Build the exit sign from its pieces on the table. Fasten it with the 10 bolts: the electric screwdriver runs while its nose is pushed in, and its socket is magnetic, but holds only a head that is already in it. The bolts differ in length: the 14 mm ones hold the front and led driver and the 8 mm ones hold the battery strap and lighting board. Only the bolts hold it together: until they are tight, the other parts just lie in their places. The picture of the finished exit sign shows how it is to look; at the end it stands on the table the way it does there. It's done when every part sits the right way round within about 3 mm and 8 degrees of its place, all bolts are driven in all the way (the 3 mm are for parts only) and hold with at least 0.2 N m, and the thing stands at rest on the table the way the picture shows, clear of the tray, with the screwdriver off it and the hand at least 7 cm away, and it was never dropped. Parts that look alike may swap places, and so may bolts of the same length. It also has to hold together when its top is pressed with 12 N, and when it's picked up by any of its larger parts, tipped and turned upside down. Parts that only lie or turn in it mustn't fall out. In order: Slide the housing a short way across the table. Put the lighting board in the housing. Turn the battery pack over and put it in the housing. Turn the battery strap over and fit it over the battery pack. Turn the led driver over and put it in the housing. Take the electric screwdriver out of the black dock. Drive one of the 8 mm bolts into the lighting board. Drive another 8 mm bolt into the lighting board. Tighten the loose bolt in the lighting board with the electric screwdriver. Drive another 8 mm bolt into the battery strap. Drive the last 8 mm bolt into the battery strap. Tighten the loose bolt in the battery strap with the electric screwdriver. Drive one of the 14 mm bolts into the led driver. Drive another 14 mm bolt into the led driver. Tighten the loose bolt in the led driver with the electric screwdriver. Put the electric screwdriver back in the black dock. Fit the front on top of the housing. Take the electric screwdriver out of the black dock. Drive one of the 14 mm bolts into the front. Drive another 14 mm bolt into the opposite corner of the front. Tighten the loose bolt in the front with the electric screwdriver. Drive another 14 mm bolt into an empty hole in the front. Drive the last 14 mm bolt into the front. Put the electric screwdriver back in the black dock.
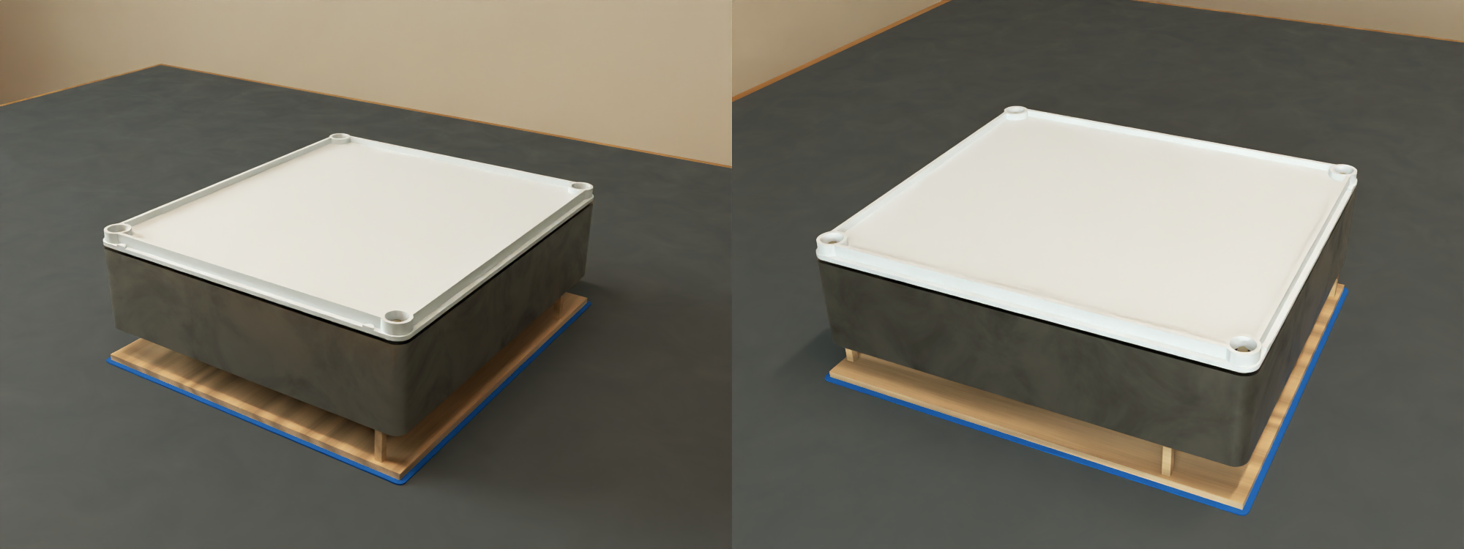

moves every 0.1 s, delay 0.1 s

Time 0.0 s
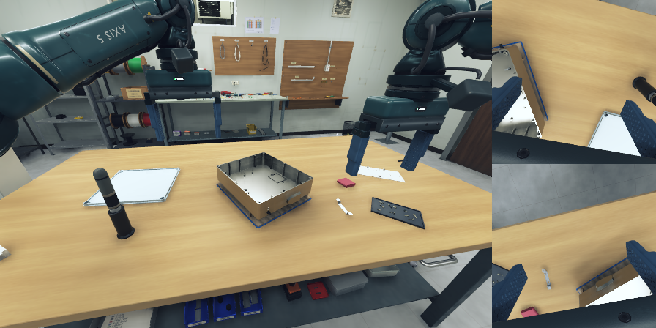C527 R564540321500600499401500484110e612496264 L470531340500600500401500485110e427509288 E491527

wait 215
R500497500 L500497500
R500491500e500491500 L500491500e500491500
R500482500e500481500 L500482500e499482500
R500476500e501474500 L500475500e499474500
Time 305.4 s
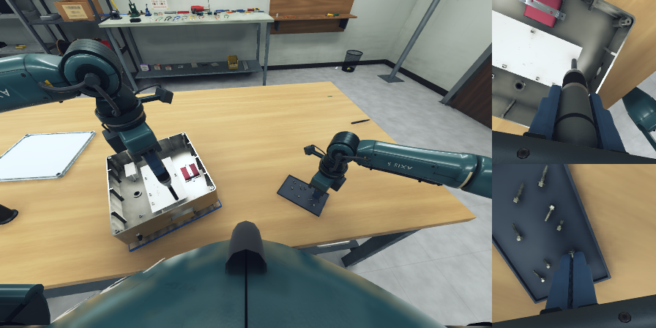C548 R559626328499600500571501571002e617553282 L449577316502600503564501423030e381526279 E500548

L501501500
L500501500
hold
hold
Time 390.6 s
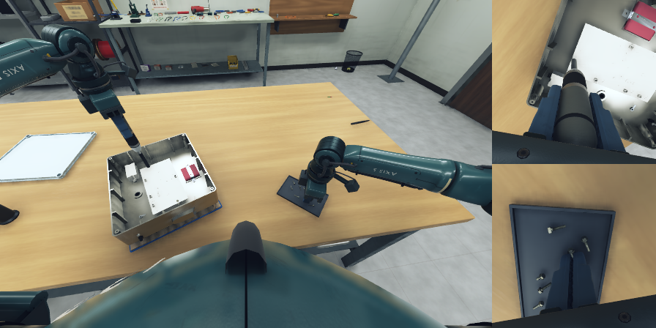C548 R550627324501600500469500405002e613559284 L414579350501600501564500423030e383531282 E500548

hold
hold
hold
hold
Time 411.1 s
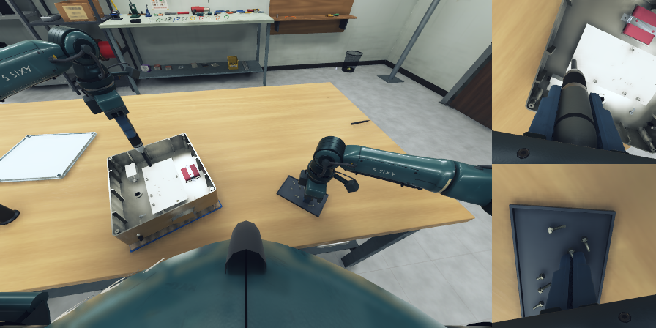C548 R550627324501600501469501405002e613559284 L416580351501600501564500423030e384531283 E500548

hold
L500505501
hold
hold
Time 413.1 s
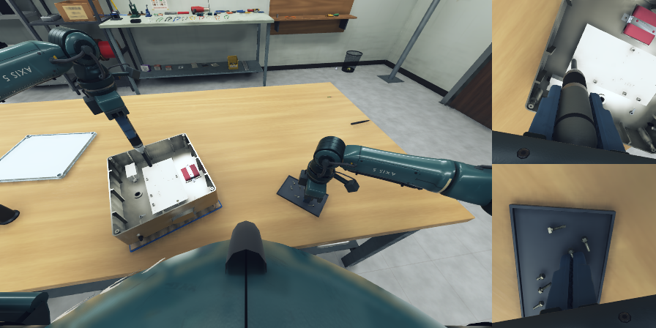C548 R550627324501600501469501405002e613559284 L416580352501600501564500423030e384532283 E500548

hold
hold
hold
hold
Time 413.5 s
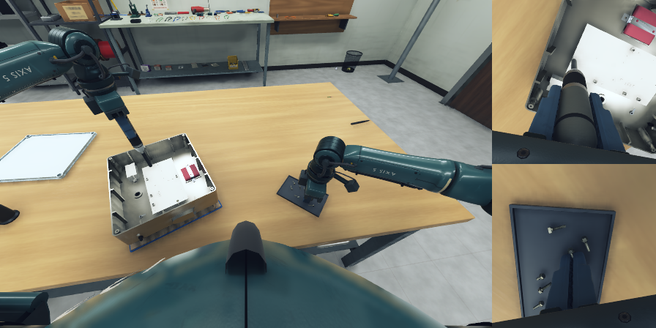C548 R550627324501600501469501405002e613559284 L416580352501600501564500423030e384532283 E500548

hold
hold
hold
R500499500 L501503500
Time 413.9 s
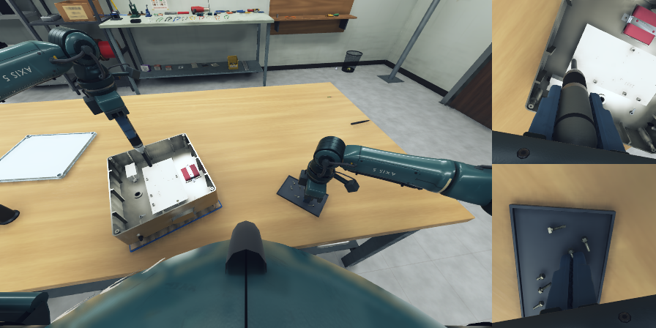C548 R550627324501600501469501405002e613559284 L416580352501600501564500423030e384532283 E500548

R500496500500498500500 L501501500
R497493502500494501500 L501497499
R493490504500488502500 L503492498
R488489505501479504500 L507487493
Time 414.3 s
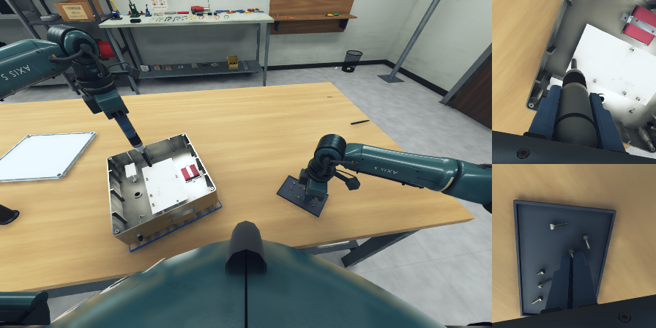C548 R550625324500600500474500403002e613558284 L416579351501600501564501423030e384531283 E500548

R484489506502471505500 L514483486e498491497
R480491507503463506500 L521486478
R476494509504457507500 L528491472
R473496510505454508500 L533495465499500500500
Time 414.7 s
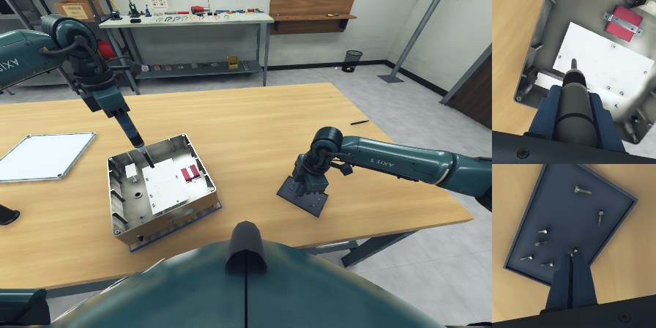C548 R543621327492600501520503402002e611557287 L423574344501600501564500423030e383529281 E500548

R472497510507452508500e489498512 L537497461
R472497510509452508500 L537499459e498497496
R473496510510452508500 L535499460
R473495510511453508500 L531500466
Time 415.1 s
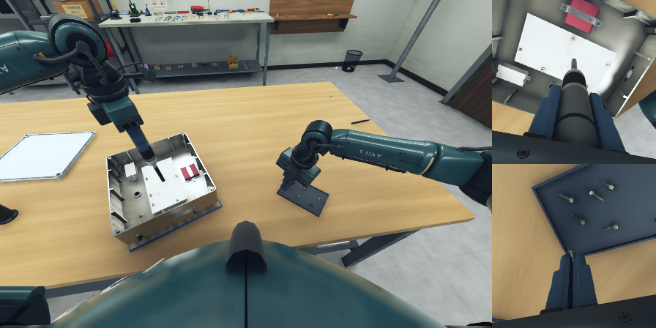C548 R531619331479598502576517438002e606556291 L438572328501600501564500423030e381528279 E500548

R472495510513453508500 L527503472
R472496510514454508500 L519506480
R472495510516454508500 L511507487
R472494509517455508500 L505507493
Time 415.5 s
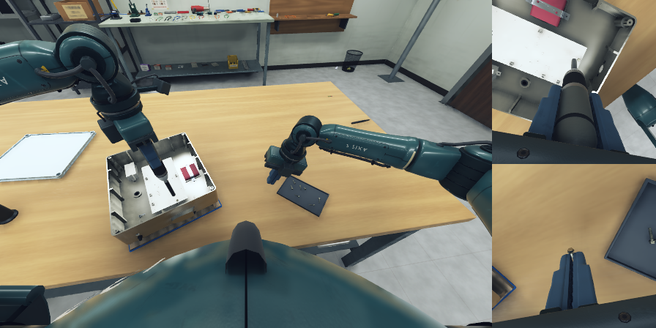C548 R519617336467594501594533503002e601557295 L448574317501600501564500423030e382527280 E500548

R472494508518455508500 L502506497
R473495508520456508500 L501504500
R474497508521456508500e487502506 L500501500
R474497509522457508500
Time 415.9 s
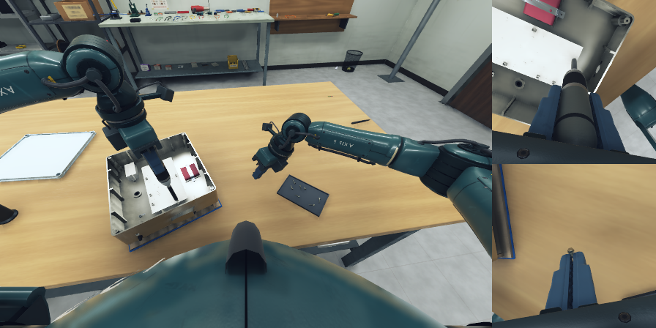C548 R507615339456590501567533567002e595559298 L449577316501600500564500423030e382528280 E500548

R475495509523459508500
R478496507521465507500
R482497506517471506500
R486498505513479504500
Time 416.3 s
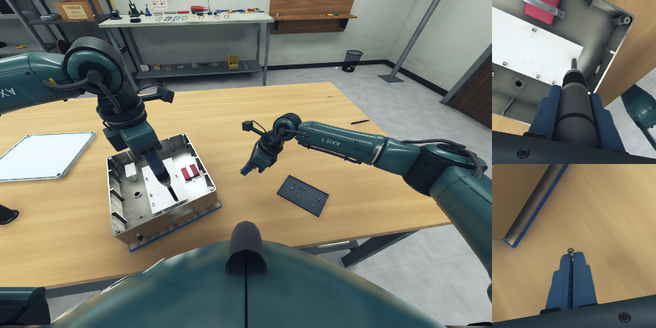C548 R497613343446584500518511598002e589561300 L449577316501600500564500423030e382528280 E500548

R490498504509486503500
R495498503505493502500
R499499501502497501500
hold
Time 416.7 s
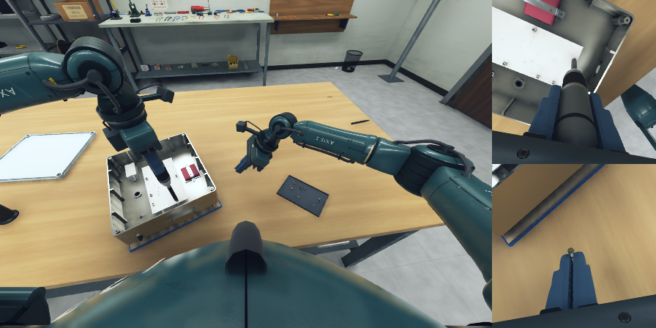C548 R494613344443582499500501600002e586562301 L449577316501600500564500423030e382528280 E500548

hold
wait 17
L500501500
L501504500
L501506500
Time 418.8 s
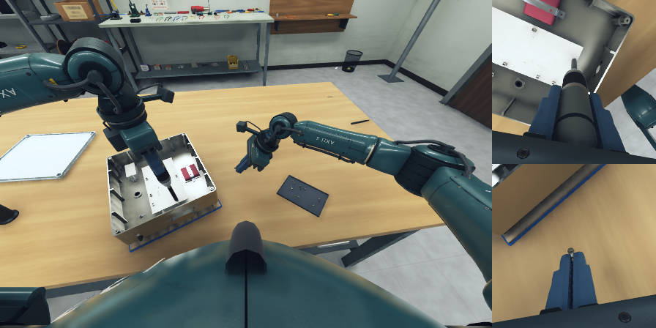C548 R494613344443582499499500600002e587562301 L449577316501600500564500423030e382528280 E500548

L501505500
L500506500
L500507499
L500507499
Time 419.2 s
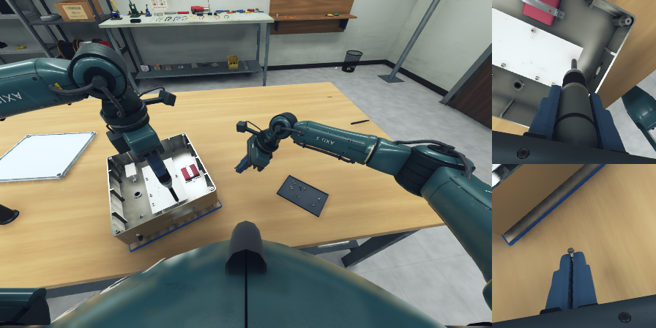C548 R494613344443582499499500600002e586562301 L449579316501600500564500423029e382529281 E500548

R499500500
hold
hold
hold
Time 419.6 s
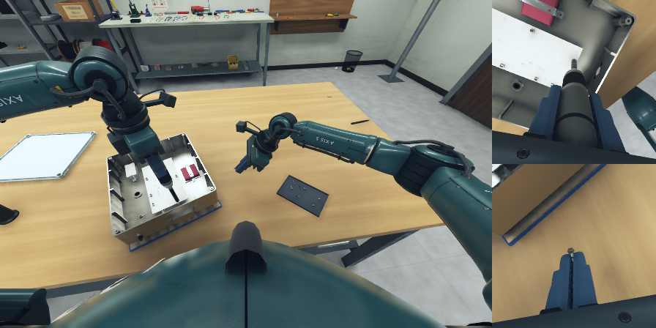C548 R494613344443582499499500600002e586562301 L449580316501600501564500423030e382529281 E500548

hold
hold
hold
hold
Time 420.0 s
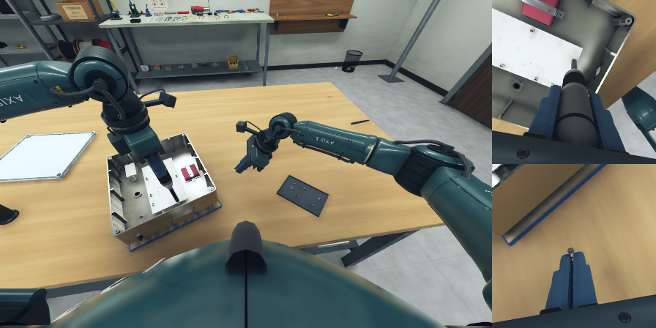C548 R494613344443582499499500600002e586562301 L449580316501600501564500423030e382529281 E500548

hold
hold
hold
L500501499
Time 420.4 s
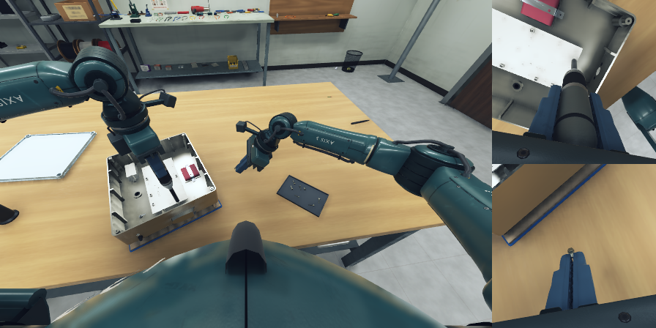C548 R494613344443582499499500600002e586562301 L449580316501600501564500423030e382529281 E500548

L500499499
L500498498
hold
L500500499
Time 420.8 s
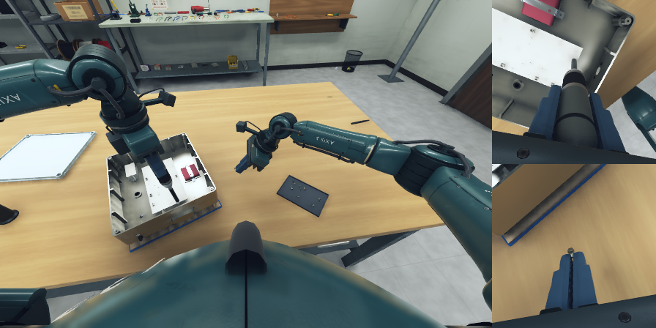C548 R494613344443582499499500600002e586562301 L449579316501600501564500423030e382529280 E500548

hold
hold
hold
hold
